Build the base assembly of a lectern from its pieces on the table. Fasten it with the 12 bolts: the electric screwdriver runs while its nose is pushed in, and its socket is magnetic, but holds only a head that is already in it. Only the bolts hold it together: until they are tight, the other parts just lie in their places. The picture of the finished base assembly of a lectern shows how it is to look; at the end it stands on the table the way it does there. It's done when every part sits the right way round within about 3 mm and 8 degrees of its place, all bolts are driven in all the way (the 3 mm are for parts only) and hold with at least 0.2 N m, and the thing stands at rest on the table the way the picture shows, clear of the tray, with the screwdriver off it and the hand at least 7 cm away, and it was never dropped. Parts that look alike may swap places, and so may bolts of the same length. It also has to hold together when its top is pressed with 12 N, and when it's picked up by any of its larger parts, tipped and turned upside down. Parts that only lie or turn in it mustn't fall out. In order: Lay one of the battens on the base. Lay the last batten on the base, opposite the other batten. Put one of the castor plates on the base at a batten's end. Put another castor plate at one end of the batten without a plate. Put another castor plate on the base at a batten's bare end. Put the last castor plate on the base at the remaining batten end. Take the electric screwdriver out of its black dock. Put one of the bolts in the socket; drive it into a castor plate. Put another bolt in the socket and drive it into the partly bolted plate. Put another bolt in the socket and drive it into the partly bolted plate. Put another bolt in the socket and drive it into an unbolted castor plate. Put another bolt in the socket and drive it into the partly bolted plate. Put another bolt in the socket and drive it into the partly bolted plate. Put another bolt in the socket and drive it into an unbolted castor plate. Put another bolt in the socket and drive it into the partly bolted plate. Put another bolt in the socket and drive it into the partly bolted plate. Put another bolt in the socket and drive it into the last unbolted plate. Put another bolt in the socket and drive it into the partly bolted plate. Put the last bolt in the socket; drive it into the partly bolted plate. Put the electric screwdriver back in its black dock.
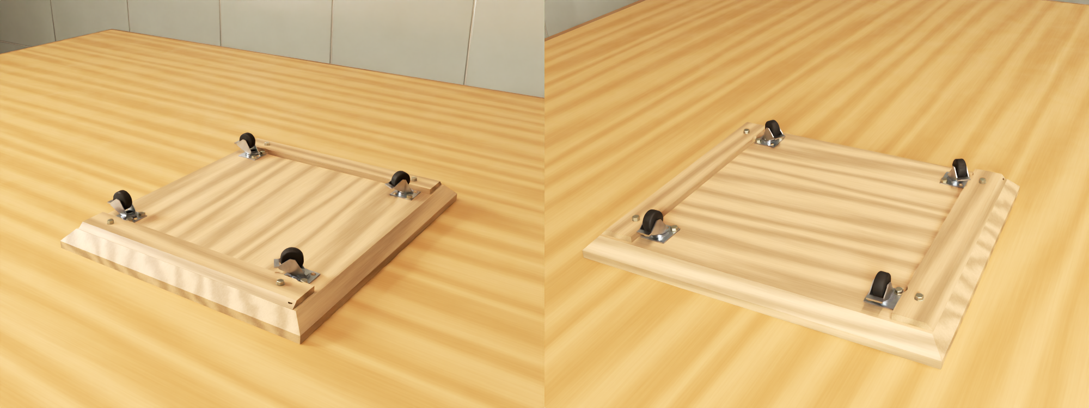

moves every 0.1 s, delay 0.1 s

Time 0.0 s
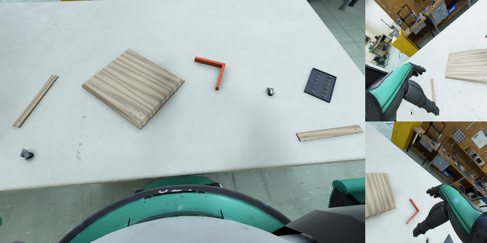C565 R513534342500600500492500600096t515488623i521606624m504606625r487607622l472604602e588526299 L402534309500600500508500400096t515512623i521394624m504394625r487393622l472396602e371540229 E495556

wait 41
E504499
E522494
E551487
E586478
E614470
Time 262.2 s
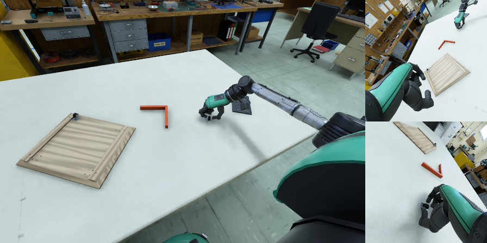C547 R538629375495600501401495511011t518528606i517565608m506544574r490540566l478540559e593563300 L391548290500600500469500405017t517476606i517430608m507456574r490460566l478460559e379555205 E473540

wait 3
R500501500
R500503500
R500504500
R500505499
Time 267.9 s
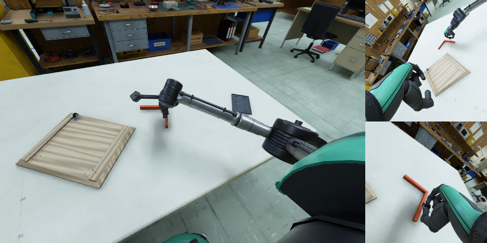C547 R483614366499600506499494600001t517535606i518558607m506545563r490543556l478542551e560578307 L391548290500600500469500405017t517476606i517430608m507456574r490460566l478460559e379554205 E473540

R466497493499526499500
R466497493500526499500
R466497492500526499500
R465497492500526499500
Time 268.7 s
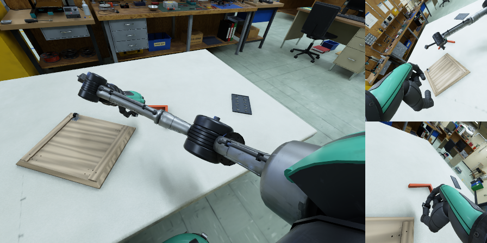C547 R455611361503600504566495575001t517535606i519558607m506545563r490543556l478542551e513570303 L391548290500600500469500405017t517476606i517430608m507456574r490460566l478460559e379554205 E473540

R497499499
hold
hold
hold
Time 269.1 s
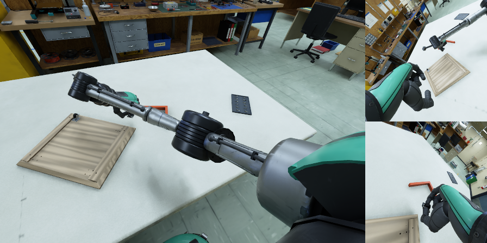C547 R453612360504600504569495572001t517535606i519558607m506545563r490543556l478542551e511569303 L391548290500600500469500405017t517476606i517430608m507456574r490460566l478460559e379555205 E473540

hold
hold
Rt501505499 B497504500
B493510500
B488516500
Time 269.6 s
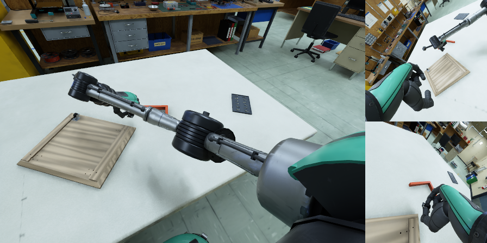C547 R453612360503600504569495572001t518535606i518558607m506545563r490543556l478542551e510569302 L391548290500600500468500405017t517476606i517430608m507456574r490460566l478460559e378554204 E473540

B483522500
B478527499
B475532499
B473535500
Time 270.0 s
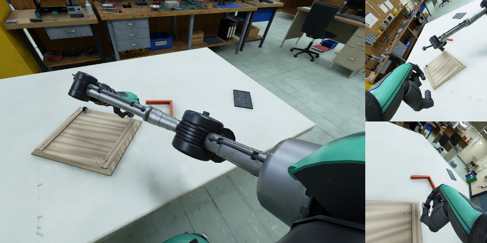C547 R453612360503600504569495572001t518535606i518558607m506545563r490543556l478542551e511569303 L391548290500600500469500405017t517476606i517430608m507456574r490460566l478460559e379555205 E473540

B471537500
B470538500
B470539499
B471537499
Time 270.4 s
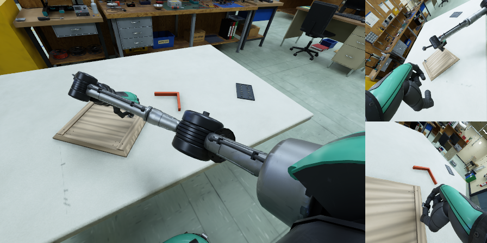C547 R453612360504600504569495572001t518535606i518558607m506545563r490543556l478542551e511569303 L391548290500600500469500405017t517476606i517430608m507456574r490460566l478460559e379555205 E473540

B474534500
B477530500
B480525500
B484520500
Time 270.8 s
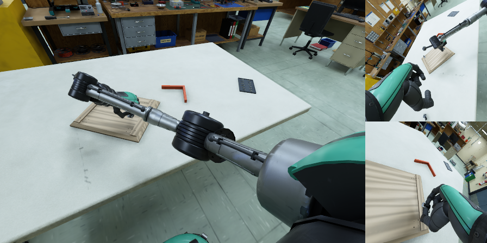C547 R453611360504600504569494572001t518535606i518558607m506545563r490543556l478542551e511569304 L391548290500600500469501405017t517476606i517430608m507456574r490460566l478460559e380555205 E473540

B490514500
B495507500
Rt500505497
hold
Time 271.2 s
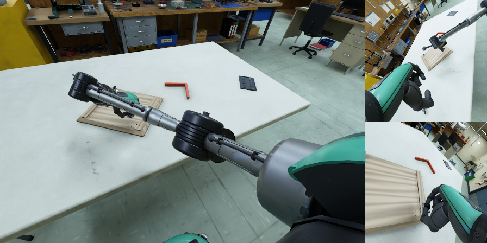C547 R453611360504600504569495572001t518535606i518558607m506545563r490543556l478542551e511569303 L391548290500600500469501405017t517476606i517430608m507456574r490460566l478460559e379555205 E473540

hold
Rt501505498
hold
hold
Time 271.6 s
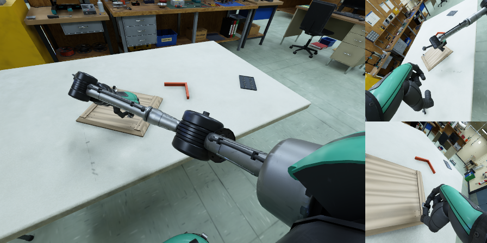C547 R453611360504600504569495572001t518535606i519558607m506545563r490543556l478542551e511569303 L391548290500600500469500405017t517476606i517430608m507456574r490460566l478460559e379555205 E473540

hold
hold
hold
hold
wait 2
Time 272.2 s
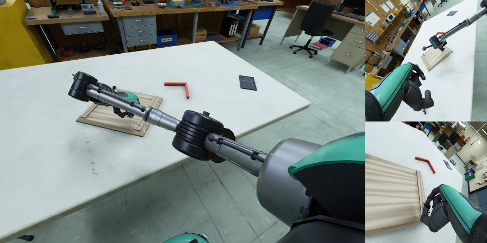C547 R453612360504600504569495572001t518535606i519558607m506545563r490543556l478542551e511569303 L391548290500600500469500405017t517476606i517430608m507456574r490460566l478460559e379555205 E473540

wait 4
R500504499
R500511498e502500501
R500516497
R500516498e502499502
R500514499
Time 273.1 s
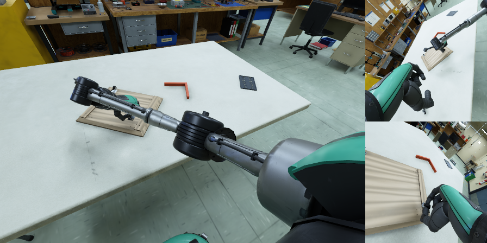C547 R453617359504600504569495572001t518535606i519558607m506545563r490543556l478542551e511569303 L391548290500600500469500405017t517476606i517430608m507456574r490460566l478460559e379555205 E473540

R501512501e501498502
R500511500
R500507500
R500505500e500497501
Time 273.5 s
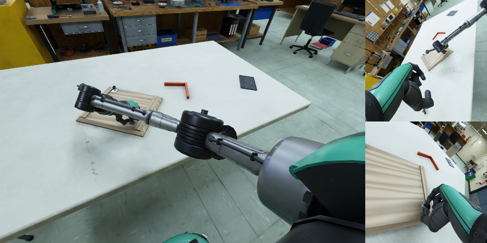C547 R453622359504600504569495572001t518535606i519558607m506545563r490543556l478542551e511568303 L391548290500600500469500405017t517476606i517430608m507456574r490460566l478460559e379555205 E473540

R500502500
hold
hold
hold
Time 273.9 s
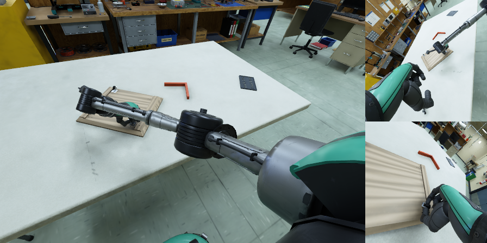C547 R453623360504600504569495572001t518535606i519558607m506545563r490543556l478542551e511568304 L391548290500600500469500405017t517476606i517430608m507456574r490460566l478460559e379555205 E473540

hold
hold
hold
Rt500505498
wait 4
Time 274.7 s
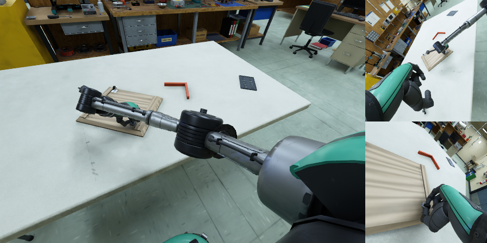C547 R453623360504600504569495572001t517535606i518558607m506545563r490543556l478542551e511568304 L391548290500600500469500405017t517476606i517430608m507456574r490460566l478460559e379555205 E473540

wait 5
R500501500
R501503500
R501504500
R501504500
R500503500
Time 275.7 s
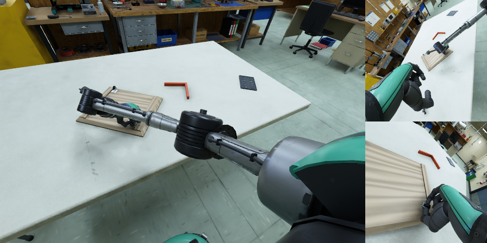C547 R453625360504600504569495572001t517535606i518558607m506545563r490543556l478542551e511568304 L391548290500600500469500405017t517476606i517430608m507456574r490460566l478460559e379555205 E473540

R501503500
R501502499
R501502499
hold
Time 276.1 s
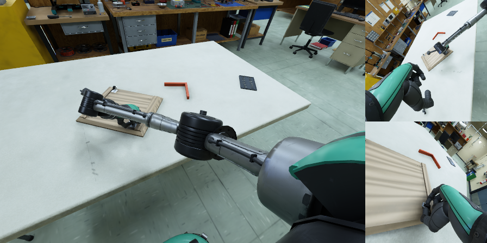C547 R453626360504600504569495572001t517535606i519558607m506545563r490543556l478542551e511569303 L391548290500600500469500405017t517476606i517430608m507456574r490460566l478460559e379555205 E473540

R500501500
hold
R500500500
Rt501505498
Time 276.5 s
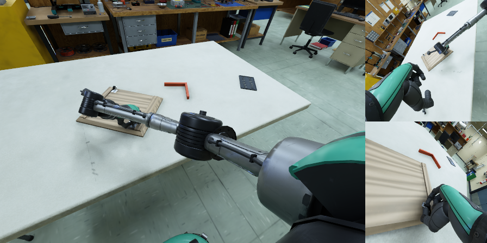C547 R453626360504600504569495572001t517535606i519558607m506545563r490543556l478542551e511569303 L391548290500600500469500405017t517476606i517430608m507456574r490460566l478460559e379555205 E473540

hold
Re497511490
hold
hold
R500500499i501494497
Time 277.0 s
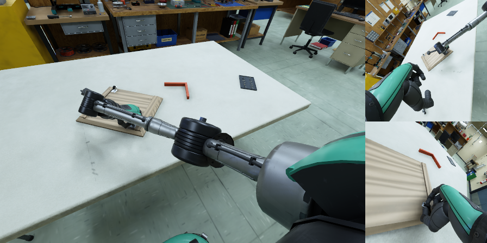C547 R453626360503600504569495572001t518535606i519557607m506545563r489543556l478542551e510571301 L391548290500600500469500405017t517476606i517430608m507456574r490460566l479460559e379555205 E473540

R501500499t500506498
R501500500e502497504
R500501501
hold
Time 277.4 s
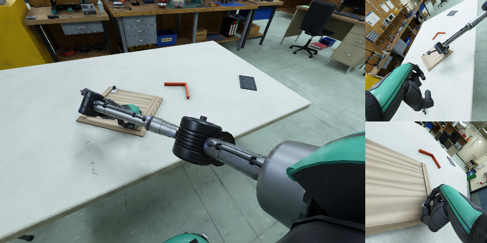C547 R453626360504600504569495572001t518535607i519557607m506545563r489543556l478542551e511570302 L391548290500600500469500405017t517476606i517430608m507456574r490460566l479460559e379555205 E473540

R498500500e499495502
hold
R498499499
R499500498e502498503
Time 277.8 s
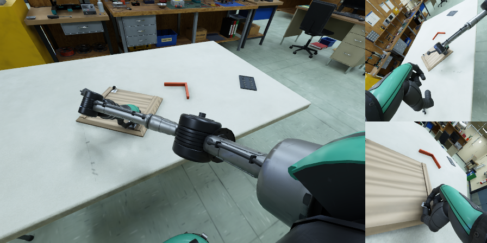C547 R453626360503600504569495572000t517536607i519557607m507545563r489543556l478542551e510569302 L391548290500600500469500405017t517476606i517430608m507456574r490460566l479460559e379555205 E473540

R500500497t501505497
R502500498t501504498i501495498
R502500500e503497503
R502501502i501496498
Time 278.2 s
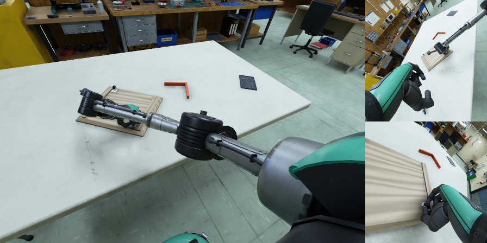C547 R453626359503600504569495572000t518536607i519557607m507545563r489543556l478542551e512568304 L391548290500600500469500405017t517476606i517430608m507456574r490460566l479460559e379555205 E473540

R501501503t500503498
R499501502
Ri500497499
R499500500500499500500t500505497i500497498e500495503
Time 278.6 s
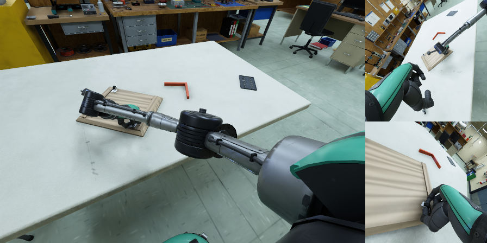C547 R453626360504600504569495572000t518535607i519557606m507545563r489543556l478542551e511568304 L391548290500600500469500405017t517476606i517430608m507456574r490460566l479460559e379555205 E473540

Ri500496498
R501500499i501496498
Rt501505498
hold
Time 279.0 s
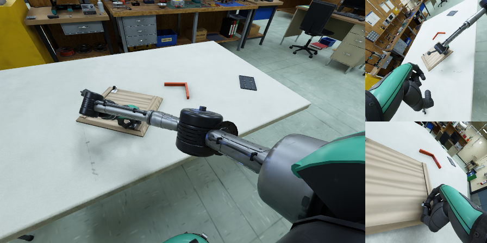C547 R453626360504600504569495572000t518536606i519557607m507545563r489543556l478542551e512567305 L391548290500600500469500405017t517476606i517430608m507456574r490460566l479460559e379555205 E473540

hold
hold
hold
hold
hold
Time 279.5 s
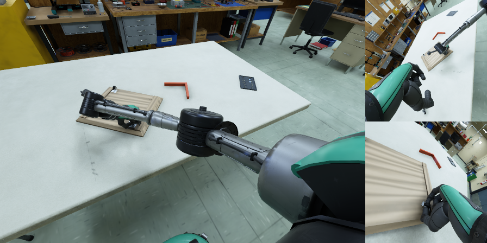C547 R453626360504600504569495572000t518536606i519557607m507545563r489543556l478542551e512567305 L391548290500600500469500405017t517476606i517430608m507456574r490460566l479460559e379555205 E473540

hold
hold
Rt500502499i500498499
Rt500499500i500501500
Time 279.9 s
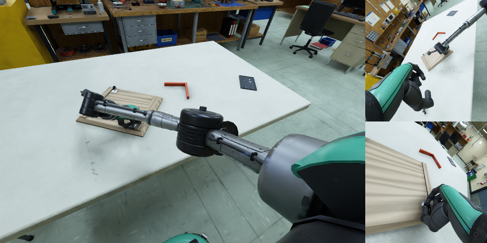C547 R453626360504600504569495572000t518536606i519557607m507545563r489543556l478542551e512567305 L391548290500600500469500405017t517476606i517430608m507456574r490460566l479460559e379555205 E473540

hold
Rt500498500i500502500
hold
Rt500499500m500500502r500499501l500499501
Rt500497500i499504501m500499506r500499502
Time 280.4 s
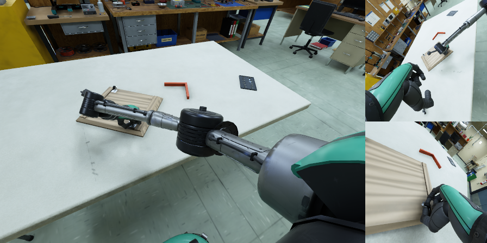C547 R453626360504600504569495572002t518534606i519559607m506545563r489543556l478542551e512567305 L391548290500600500469500405017t517476606i517430608m507456574r490460566l479460559e379555205 E473540

Rt500497500m500500506r501498506l500498505
Rm500500506
Rm500500505r500499506l500499505
Rt500497500i500503500m500499504r500499505l501499504
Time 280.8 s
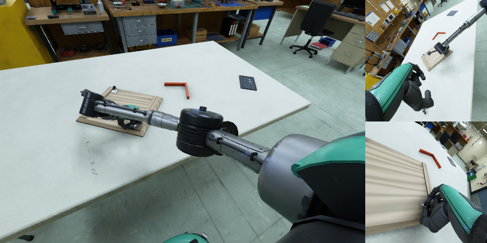C547 R453626360504600504569495572007t518531606i518563608m507544571r490541562l478540556e512567305 L391548290500600500469500405017t517476606i517430608m507456574r490460566l479460559e379555205 E473540

Rm500499503
Rm500500502r500500502l500500502
Rl500500501
R500498500
R500495500
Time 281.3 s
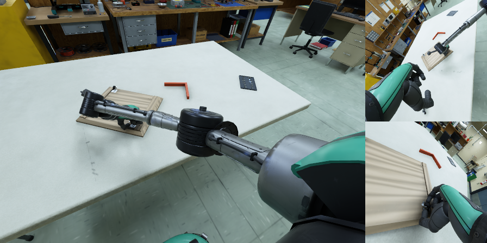C547 R453626360504600504569495572010t518529606i518565608m507544574r490540566l479539559e512567305 L391548290500600500469500405017t517476606i517430608m507456574r490460566l479460559e379555205 E473540

R500491500
R500488500t500499500
R507486504499496500500t499498500i499502500
R519486510499490501500t500499500i500501500
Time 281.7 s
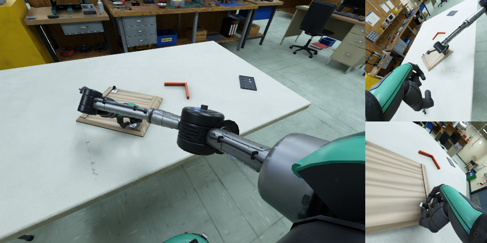C547 R453622360503600504568495573011t518528606i518565608m507544574r490540566l479539559e514566307 L391548290500600500469500405017t517476606i517430608m507456574r490460566l479460559e379555205 E473540

R531488515499484501500t499496500i499504500
R538491518498480501500e559501521
R540492520498479501500
R540493520498479501500
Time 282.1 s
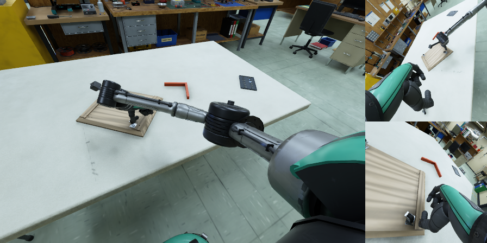C547 R467618366502600502548497588017t517524606i517569608m507544574r490540566l479539559e538567315 L391548290500600500469500405017t517476606i517430608m507456574r490460566l479460559e379555205 E473540

R534495517498481501500
R527496513498486501500
R516497508499492501500
R507498503500497500500
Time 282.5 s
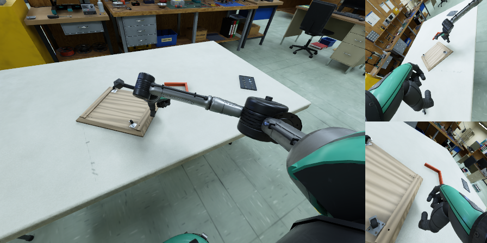C547 R480616373500600500525500597017t517524606i517570608m507544574r490540566l479539559e554566316 L391548290500600500469500405017t517476606i517430608m507456574r490460566l479460559e379555205 E473540

hold
R499500500500500500500
hold
hold
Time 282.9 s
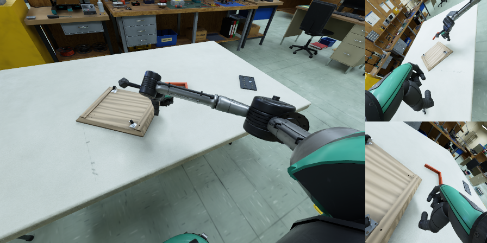C547 R481616373500600500524500597017t517524606i517570608m507544574r490540566l479539559e555566316 L391548290500600500469500405017t517476606i517430608m507456574r490460566l479460559e379555205 E473540

hold
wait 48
R498499498500501500500i500499500
R491499494501506500500t501503500i501497499m500500499r500500499l500500499
R482498490501512500500t501508498i501492497m500500497r500500497l500500498
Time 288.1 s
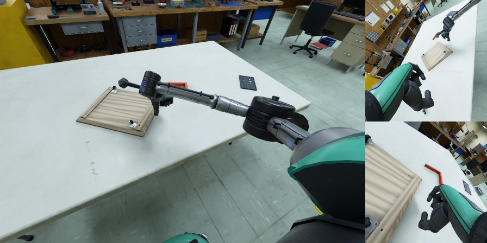C547 R480615373500600500525500597017t517524606i517569608m507544574r490540566l479539559e553566316 L391548290500600500469500405017t517476606i517430608m507456574r490460566l479460559e379555205 E473540

R472498485502519501500t501515495i502487494l500500497e461502499
R465498480502523501500t501513495i502488495m500500497r500500497l501500497
R462498479503524500500t501509497m500500497r500500497
R463500479503524500500t499492503i498508505m500500502r500500502l500500502
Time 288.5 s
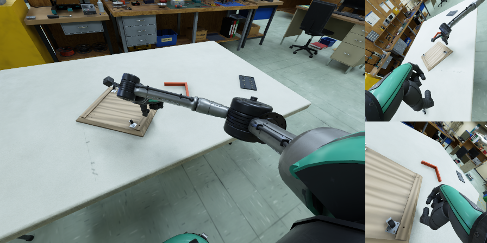C547 R467615366499600503552498585000t518538602i519556602m507544571r490540563l479539556e533567314 L391548290500600500469500405017t517476606i517430608m507456574r490460566l479460559e379555205 E473540

R465503481502523500500t499489505m500500502r500501503
R471507484502519500500l499500503
R483511491501510500500m500500502r500500502l500500502
R495514498
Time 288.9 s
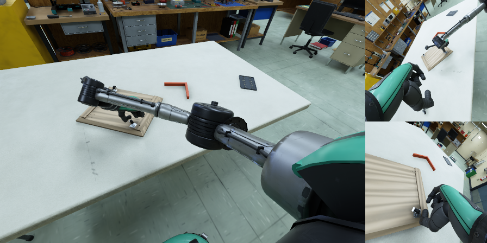C547 R454617359500600506575495566010t517529606i518565608m507544572r490541565l479539559e513566306 L391548290500600500469500405017t517476606i517430608m507456574r490460566l479460559e379555205 E473540

R501515502
R501514502
R500511501
R500507500
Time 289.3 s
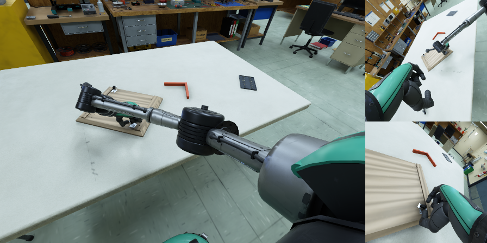C547 R453623359500600506576496565011t517529606i517565608m507543574r490540566l479539560e511567305 L391548290500600500469500405017t517476606i517430608m507456574r490460566l479460559e379555205 E473540

R500503500
hold
hold
hold
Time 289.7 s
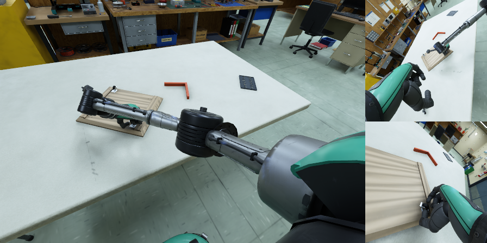C547 R453625359500600506576496565011t517529606i517565608m507543574r490540566l479539560e511567304 L391548290500600500469500405017t517476606i517430608m507456574r490460566l479460559e379555205 E473540

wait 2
R500501500
R500503500
R500504500e499497501
R500504500
R500502501
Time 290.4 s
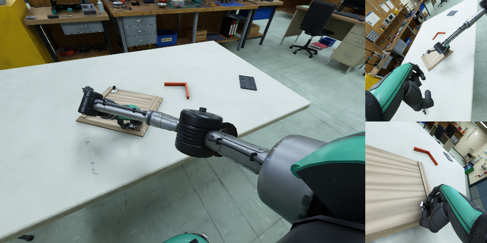C547 R453626359500600507576496565011t517529606i517565608m507543574r490540566l479539560e511567305 L391548290500600500469500405017t517476606i517430608m507456574r490460566l479460559e379555205 E473540

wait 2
Rt500502500i500498500
Rt500501500i500499500
Rt501504499i501497499m500500499r500500499l500500499
Rt501506498i501495498m500500497r500500497l500500497
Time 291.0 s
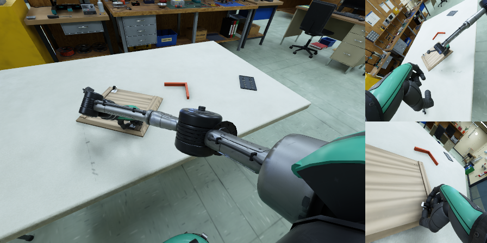C547 R453626360500600506576496565009t517530606i518564608m507543574r490540566l479539560e511567304 L391548290500600500469500405017t517476606i517430608m507456574r490460566l479460559e379555205 E473540

Rt501506498i501494498l501500497
Rm500500497r500500497
Rt500503499i500497499m500500497r500500497l501501497
Rt500503499i500497499m500500497
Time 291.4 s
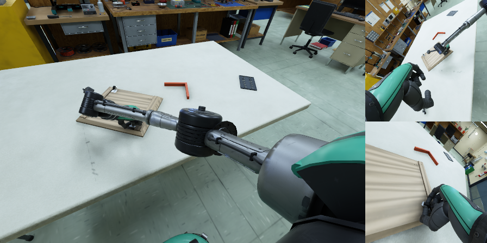C547 R453626360500600506576496565001t518535605i519559606m507543570r490540563l480539557e511567304 L391548290500600500469500405017t517476606i517430608m507456574r490460566l479460559e379555205 E473540

Rt500504499m500500497r500500497
Rt500504499i500496499m500500497r500500497l500500498
Ri501496499m500500497l500500498
Rt501505499i501495499m500500497r500501497l500500498
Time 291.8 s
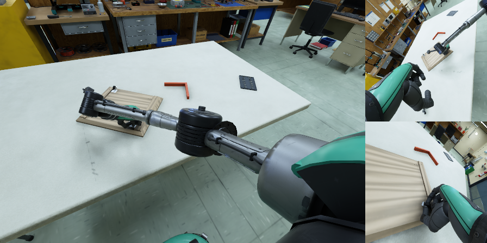C547 R453626360500600506576496565001t518536605i518559606m507544566r490540559l479540553e511567305 L391548290500600500469500405017t517476606i517430608m507456574r490460566l479460559e379555205 E473540

Rt501505498l500501498
Rm500501498
Rr499501499
Rm500501499l499501500
